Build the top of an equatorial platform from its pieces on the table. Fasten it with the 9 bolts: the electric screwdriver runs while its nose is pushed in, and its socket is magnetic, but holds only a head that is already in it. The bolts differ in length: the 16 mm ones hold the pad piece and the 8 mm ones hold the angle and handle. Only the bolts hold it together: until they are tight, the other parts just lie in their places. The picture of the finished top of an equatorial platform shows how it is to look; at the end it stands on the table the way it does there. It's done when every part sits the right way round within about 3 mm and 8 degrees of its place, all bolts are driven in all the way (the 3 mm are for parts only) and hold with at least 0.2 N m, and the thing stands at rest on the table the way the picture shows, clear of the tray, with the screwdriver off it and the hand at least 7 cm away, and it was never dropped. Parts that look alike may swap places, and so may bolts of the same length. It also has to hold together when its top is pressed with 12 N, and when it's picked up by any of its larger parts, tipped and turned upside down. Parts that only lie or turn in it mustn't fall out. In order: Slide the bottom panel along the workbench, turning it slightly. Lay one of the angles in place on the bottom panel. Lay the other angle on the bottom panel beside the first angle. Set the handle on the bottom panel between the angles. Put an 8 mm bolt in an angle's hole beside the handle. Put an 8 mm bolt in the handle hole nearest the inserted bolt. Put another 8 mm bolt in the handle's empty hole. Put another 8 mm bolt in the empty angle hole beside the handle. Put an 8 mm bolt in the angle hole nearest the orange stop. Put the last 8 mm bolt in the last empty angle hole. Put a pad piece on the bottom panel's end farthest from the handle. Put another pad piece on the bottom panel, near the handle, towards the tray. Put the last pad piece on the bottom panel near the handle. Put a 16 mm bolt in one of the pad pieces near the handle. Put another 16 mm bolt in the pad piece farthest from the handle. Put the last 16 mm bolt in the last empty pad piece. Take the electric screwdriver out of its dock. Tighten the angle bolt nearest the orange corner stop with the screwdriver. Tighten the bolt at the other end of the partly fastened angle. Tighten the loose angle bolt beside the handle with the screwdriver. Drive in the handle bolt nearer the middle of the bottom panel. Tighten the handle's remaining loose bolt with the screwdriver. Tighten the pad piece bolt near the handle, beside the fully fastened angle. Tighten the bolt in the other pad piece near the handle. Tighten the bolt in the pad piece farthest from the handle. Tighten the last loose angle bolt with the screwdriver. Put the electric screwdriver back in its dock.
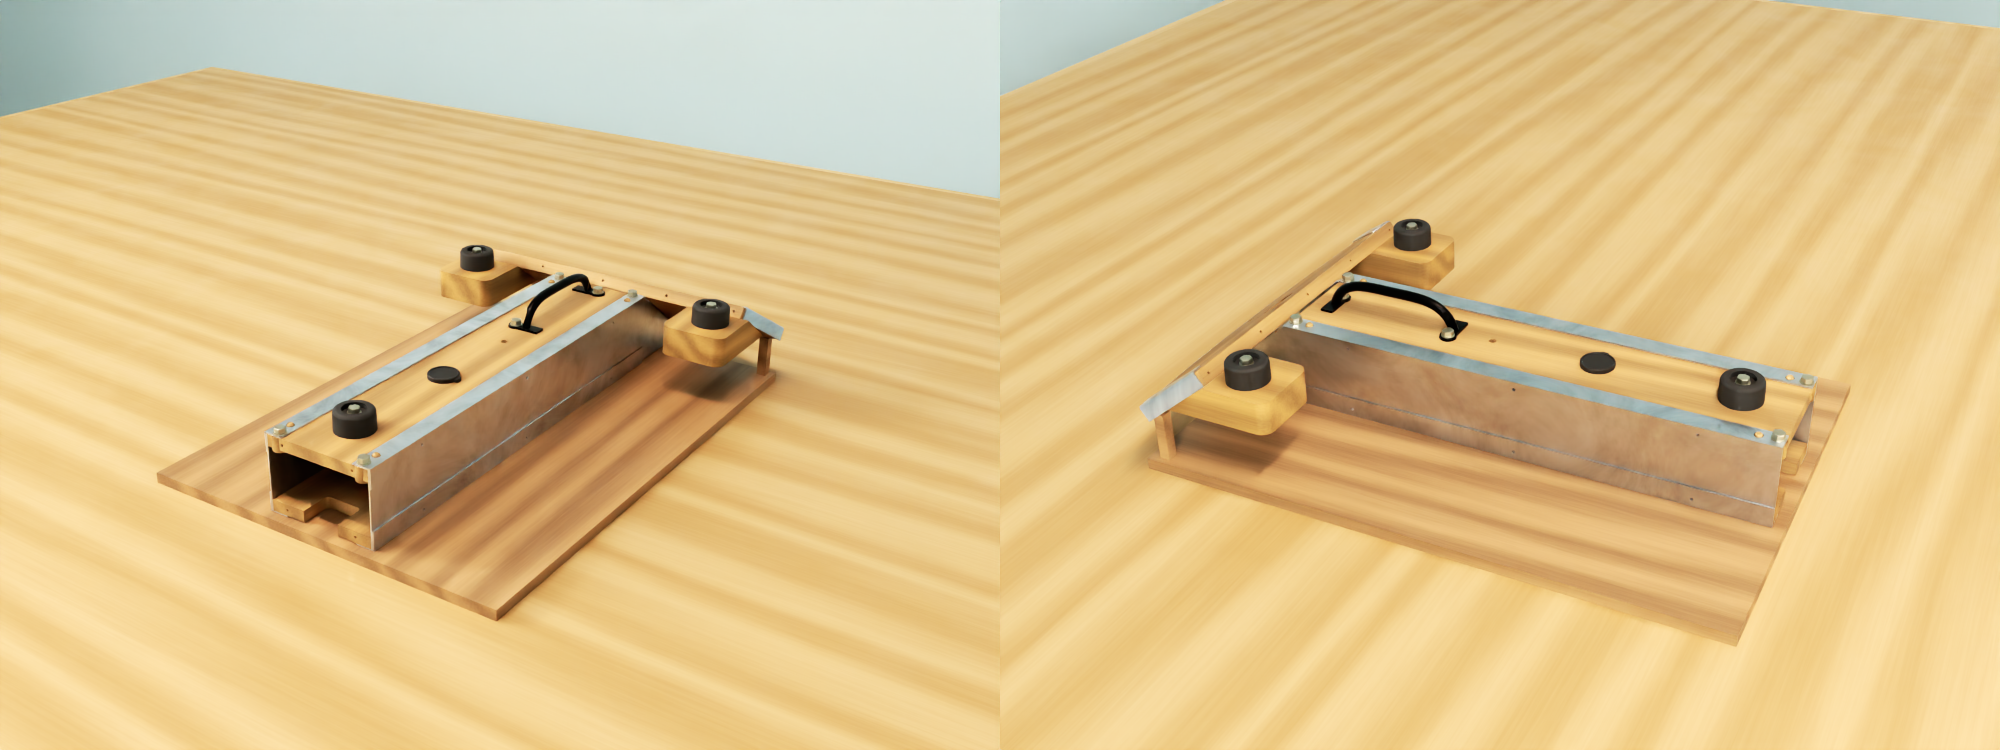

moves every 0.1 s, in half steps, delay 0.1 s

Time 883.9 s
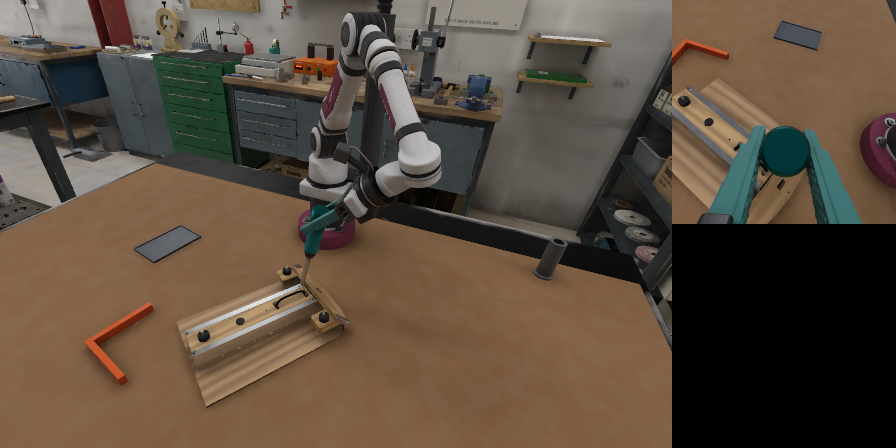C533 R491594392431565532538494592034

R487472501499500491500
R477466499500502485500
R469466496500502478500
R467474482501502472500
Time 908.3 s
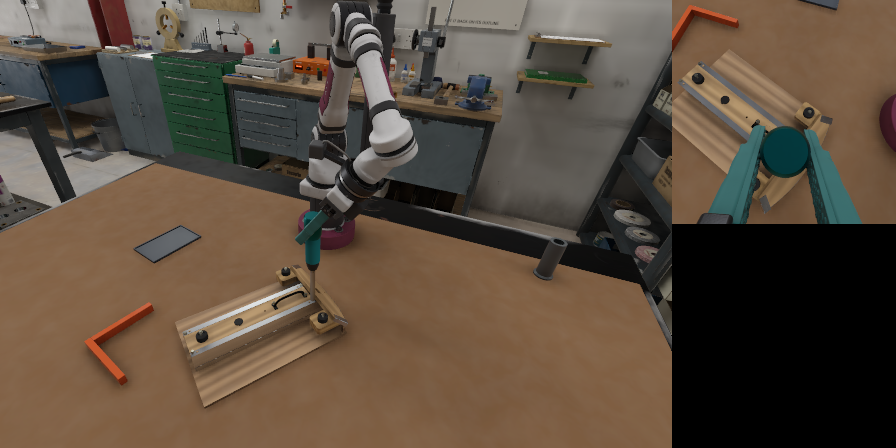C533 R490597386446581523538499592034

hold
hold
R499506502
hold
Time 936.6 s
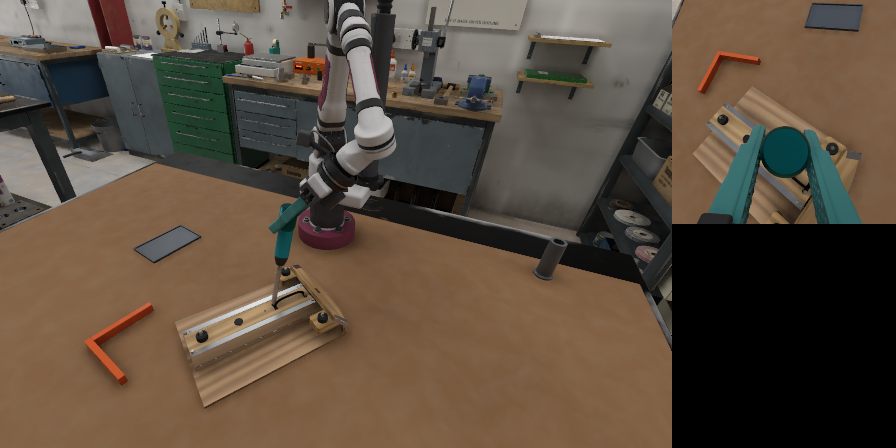C533 R477596391433574509536522590034

R499504497
hold
hold
hold
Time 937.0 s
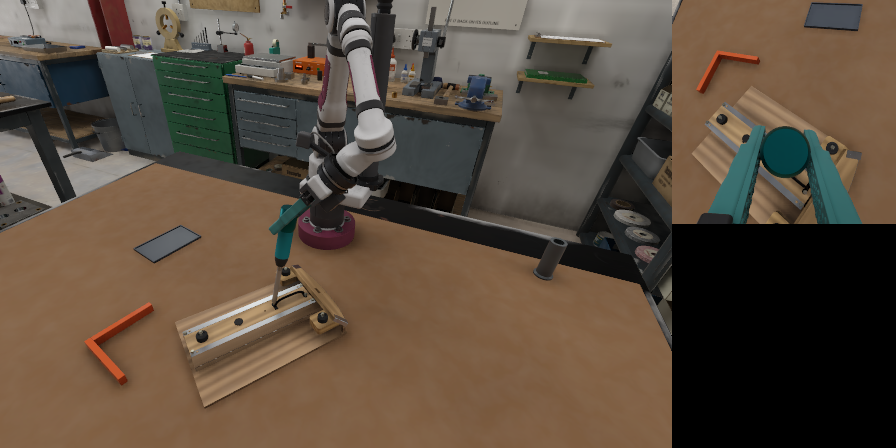C533 R477596390433574509537522590034

hold
hold
hold
R498504499
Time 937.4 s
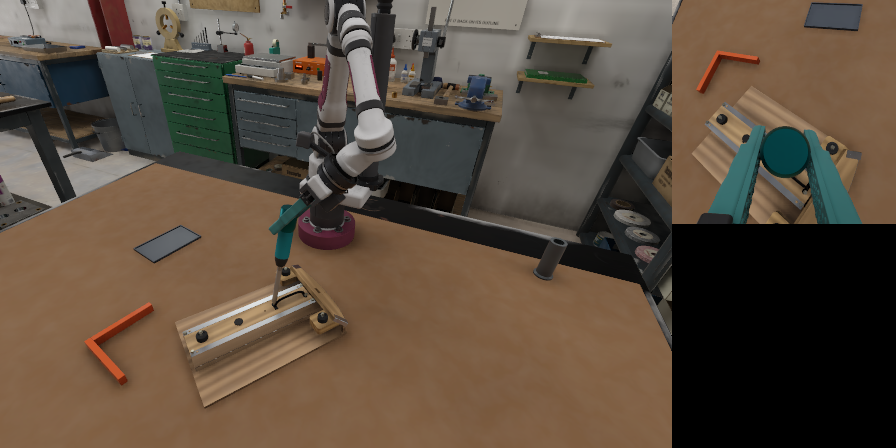C533 R477596390433574509537522590034

R498508499
R496508498
R496506498
hold
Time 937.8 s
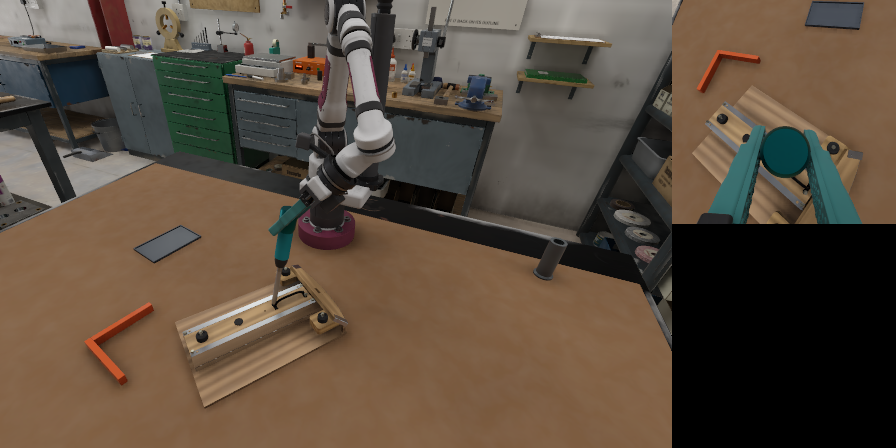C533 R477597390433574509536522590034

hold
R498504499
hold
R500502500
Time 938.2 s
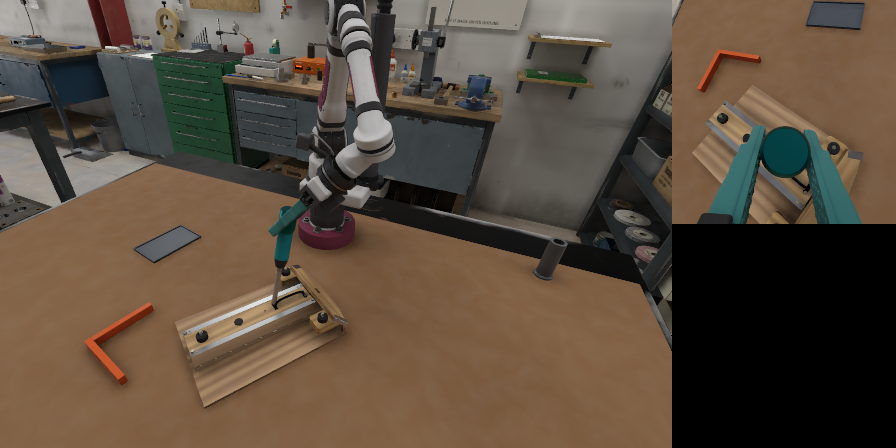C533 R476597390433574509536522591034

R500496500
hold
hold
hold
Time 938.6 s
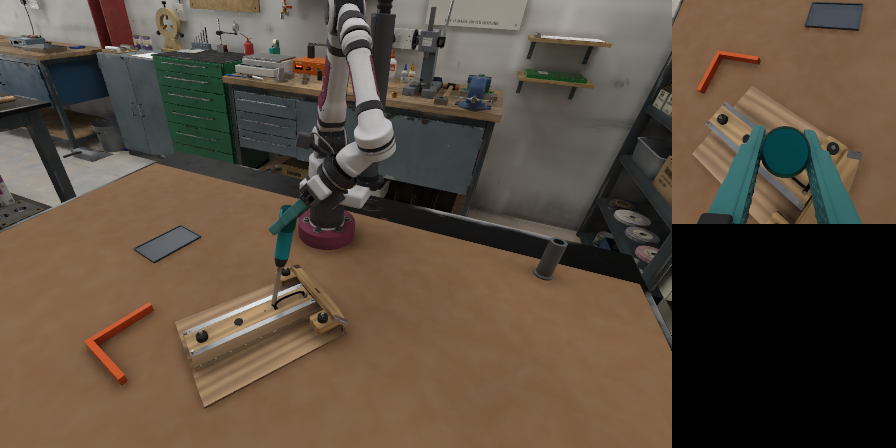C533 R477596390433574509536522590034

hold
hold
hold
hold
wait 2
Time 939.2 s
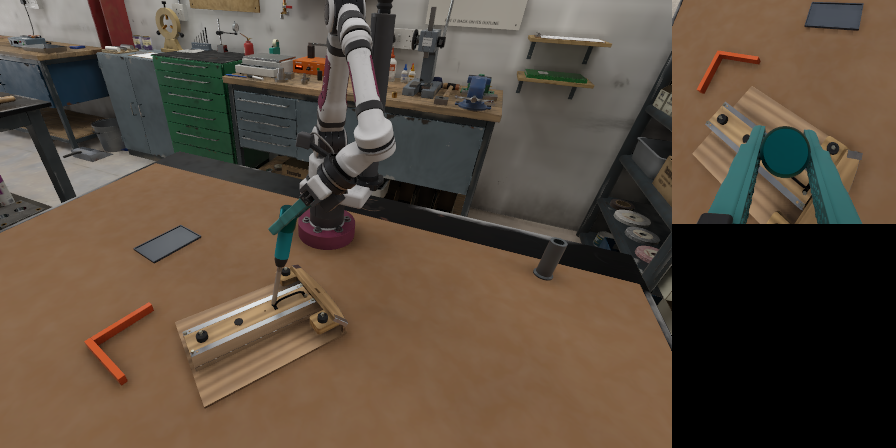C533 R477596390433574509537522590034

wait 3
R500500500
R500498500
R497496497503500499500
R492494492504500495500
R488492488508500492500
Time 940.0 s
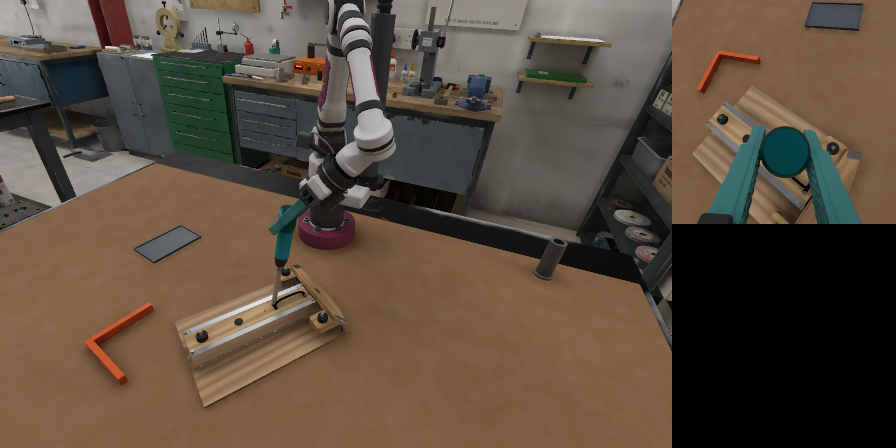C533 R476596390433574509537521591034

R484492482511500489500
R479494478514498486500
R476498475517498485500
R479498478514498488500
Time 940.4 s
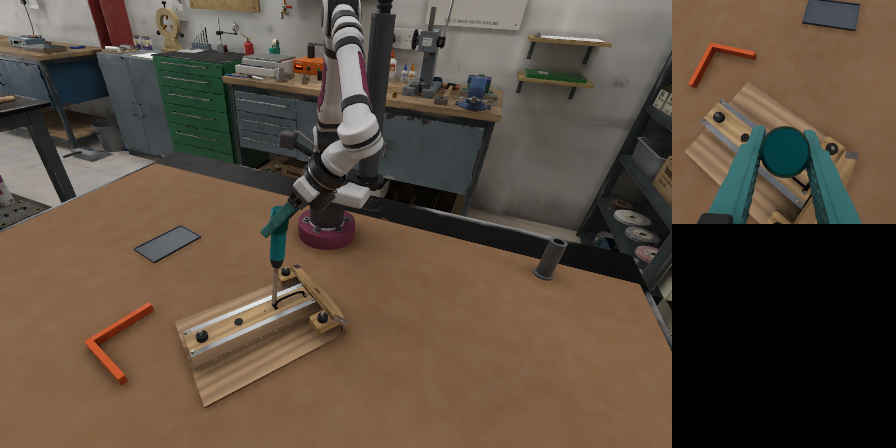C533 R473595387440578516538511592034

R482500481510498491500
R488498488507498494500
hold
hold
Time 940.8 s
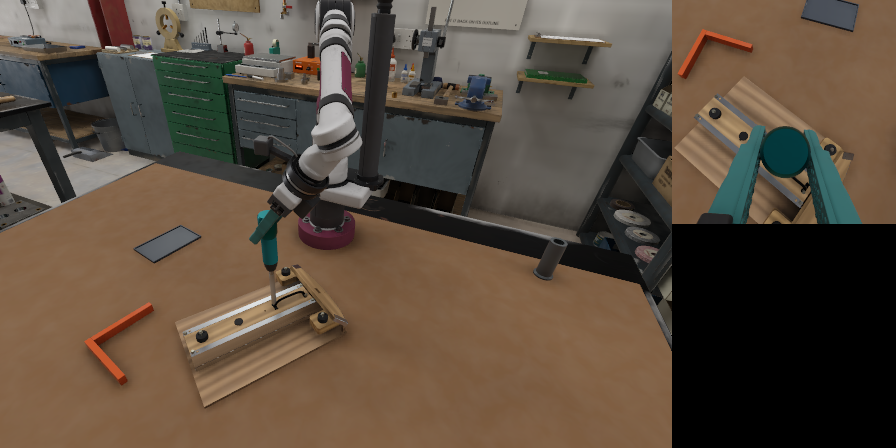C533 R469595383447581523538499592034

hold
R499500497
R499504497
hold
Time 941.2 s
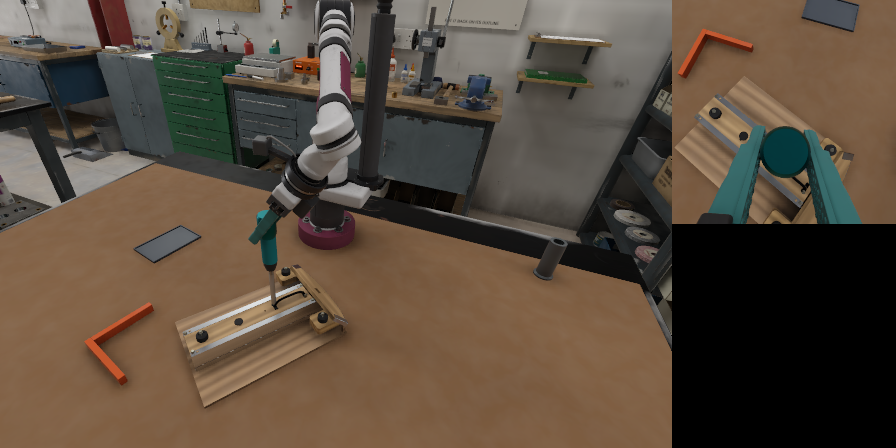C533 R469595383447582523538499593034

hold
hold
hold
hold
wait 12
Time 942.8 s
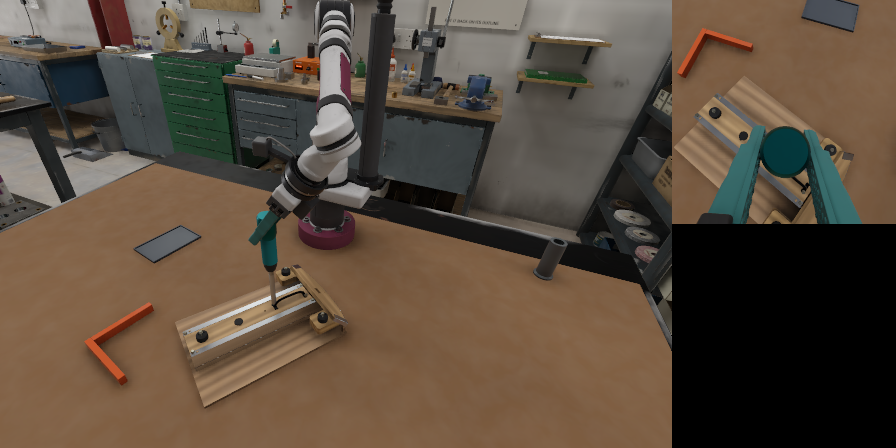C533 R469595383447581523538499593034

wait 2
R500500500
R502496501
R500494500
R501490498
R501488498
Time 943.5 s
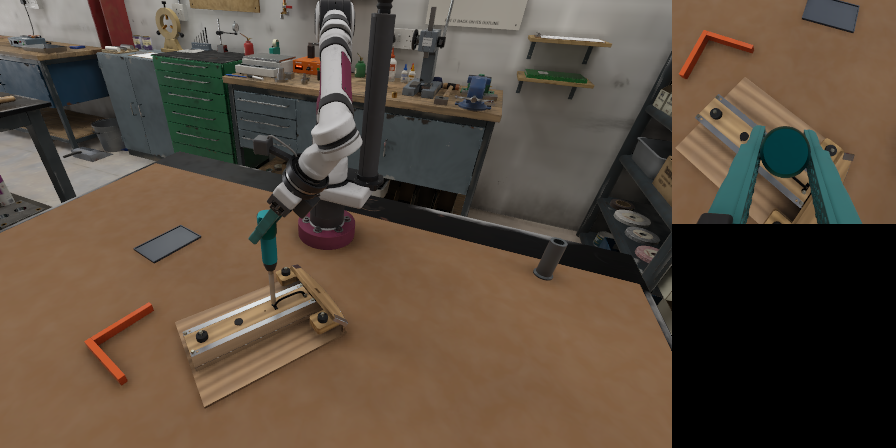C533 R469594383446581522538500593034

R500488500
R499490502
hold
hold
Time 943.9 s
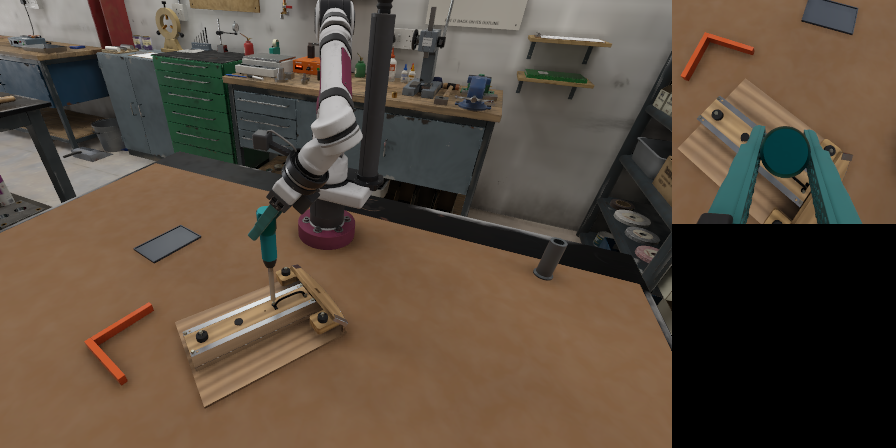C533 R469592383446581522538500593034

hold
hold
hold
hold
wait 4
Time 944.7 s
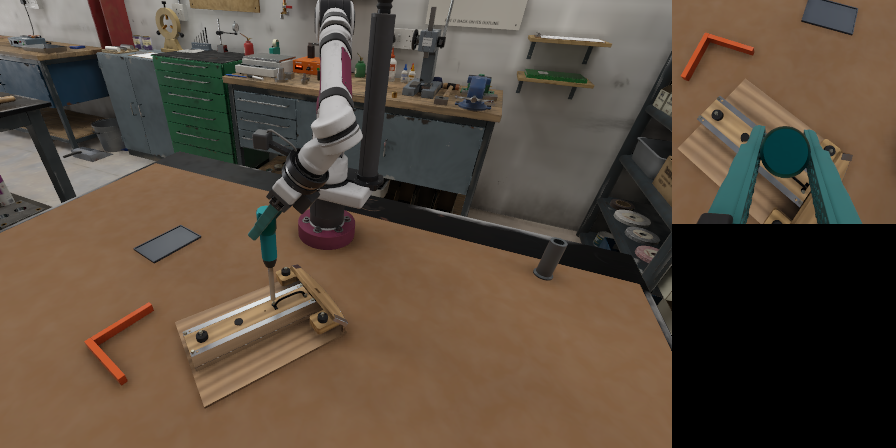C533 R469592383446581522538500593034

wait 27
R507500503498502504500
R513500510495500507500
R521502517491500511500
R525504523489500515500
R526506520489502515500
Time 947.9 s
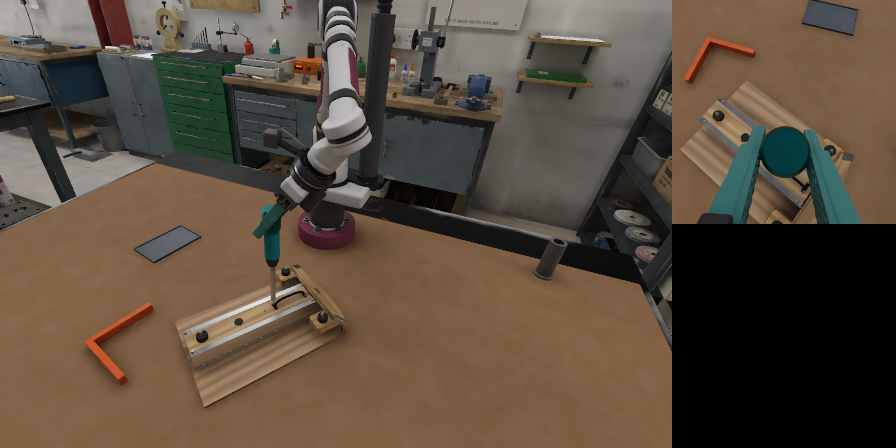C533 R472593385442579519538505593034

R520506515491502511500
R512506507495500507500
R504506502
R501506498
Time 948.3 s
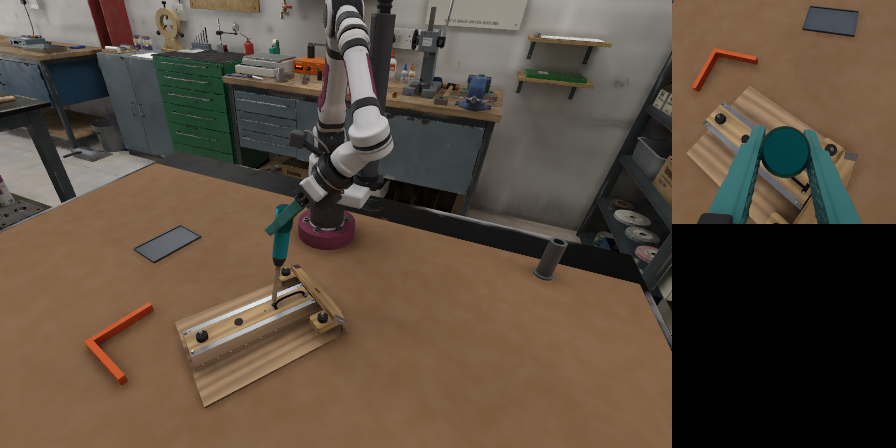C533 R476594388435575514537515592034

R500506500
R500504500
R497504501
R497504501
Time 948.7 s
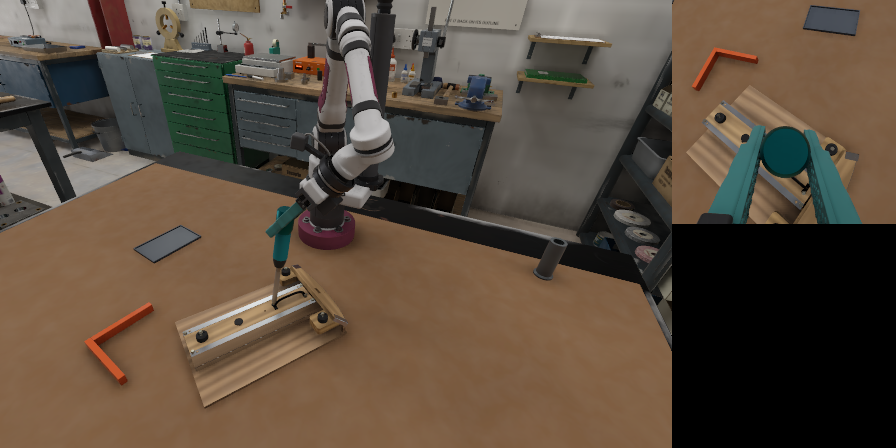C533 R476595388435574514537515592034

hold
hold
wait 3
R500506500
R501508498
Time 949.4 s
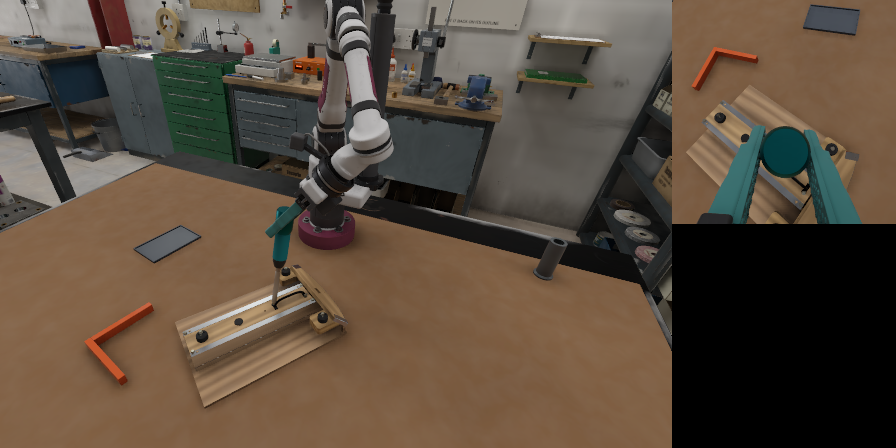C533 R476595388435575514537515592034

R499508497
R498508499
hold
hold
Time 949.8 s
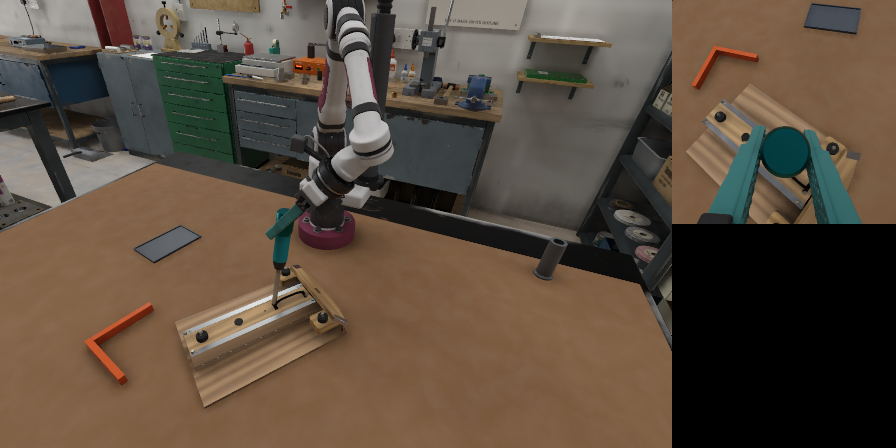C533 R476596387435575514537515592034

hold
hold
hold
R501500503
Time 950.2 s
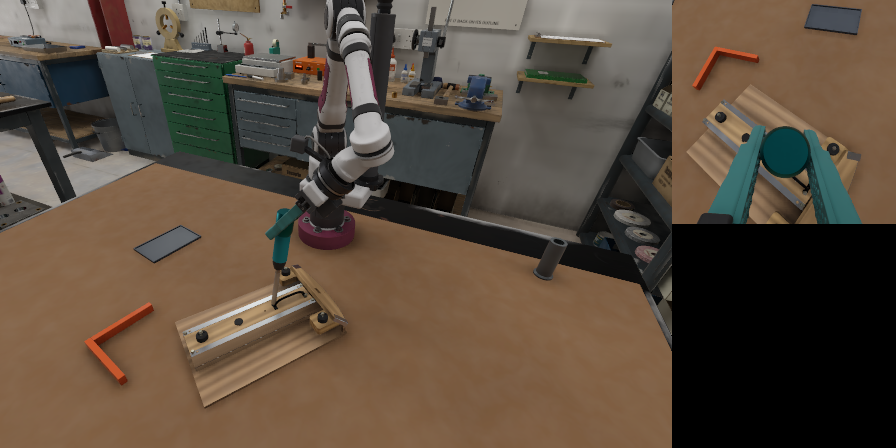C533 R476596387434574514536515592034

R502500501
hold
hold
hold
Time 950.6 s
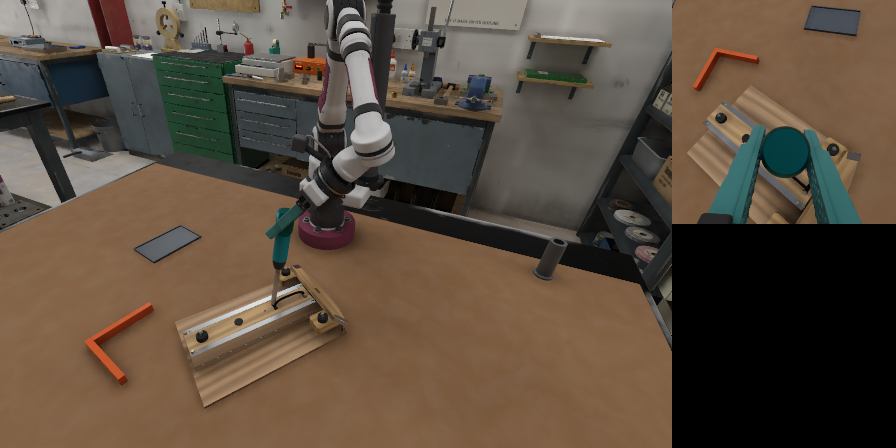C533 R476596387434574514537515592034

hold
hold
hold
hold
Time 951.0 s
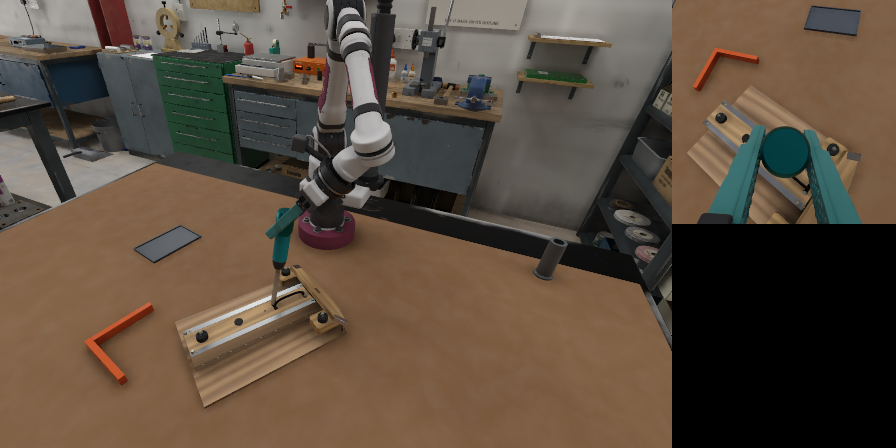C533 R476596387434574514537515592034

hold
hold
hold
hold
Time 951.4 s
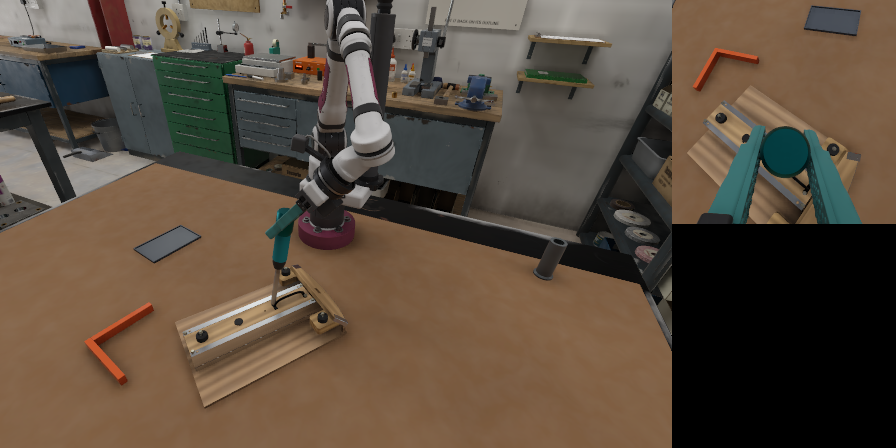C533 R476596387434574514537515592034

R500500500
R498498499502500496500
R490498494506500492500
R480498490510500487500
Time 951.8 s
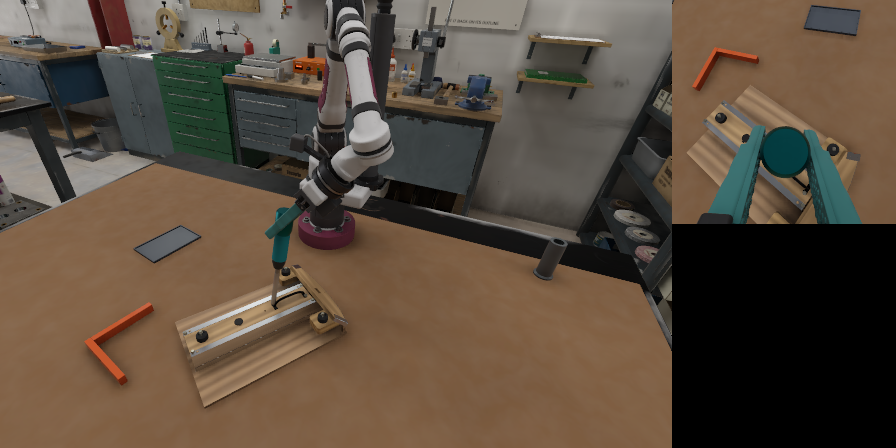C533 R475596387435575515537514592034

R476498485511500483500
R477498484511500483500
R482498486509500489500
R488498488506498492500
